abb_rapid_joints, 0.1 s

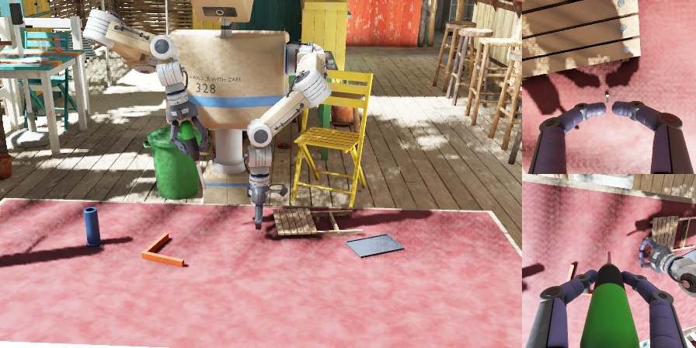R joints 119 16 -109 110 -55 20 98, 353 -69 267, 1 25 -97, 0 97 25, 29, tips 0 -23 146, 0 22 146. L joints 89 5 -128 83 -52 2 -10, 381 134 24, 0 0 -100, 100 0 0, 6, tips 0 12 130, 0 -11 130. Torso joints 528. Base. Camera 1938 224 828, -93 -5 -37, -6 100 0
T_ROB_R: MoveAbsJ [119.5,16.1,-109.1,110.0,-55.4,20.2,98.2], vmax, fine, tool0;
T_ROB_R: g_MoveTo 28.5;
T_ROB_R: Set_thumb [0.0,-22.9,145.9];
T_ROB_R: Set_index [0.0,22.2,146.1];
T_ROB_L: MoveAbsJ [88.8,4.6,-128.0,83.3,-51.9,1.8,-10.1], vmax, fine, tool0;
T_ROB_L: g_MoveTo 6.2;
T_ROB_L: Set_thumb [0.0,11.8,130.0];
T_ROB_L: Set_index [0.0,-11.0,130.1];
Set_torso [527.6];
Set_base [0.0,0.0,0.0];

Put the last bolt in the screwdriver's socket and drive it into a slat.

T_ROB_R: MoveAbsJ [119.6,16.1,-109.1,109.9,-55.4,20.3,98.2], vmax, fine, tool0;
T_ROB_R: g_MoveTo 13.4;
T_ROB_R: Set_thumb [0.0,-0.8,137.6];
T_ROB_R: Set_index [0.0,-8.8,132.1];
T_ROB_L: MoveAbsJ [88.8,4.6,-127.9,83.5,-51.9,1.7,-10.0], vmax, fine, tool0;
T_ROB_L: g_MoveTo 6.7;
T_ROB_L: Set_thumb [0.0,12.2,130.8];
T_ROB_L: Set_index [0.0,-11.1,130.0];
Set_base [0.0,-0.2,0.0];
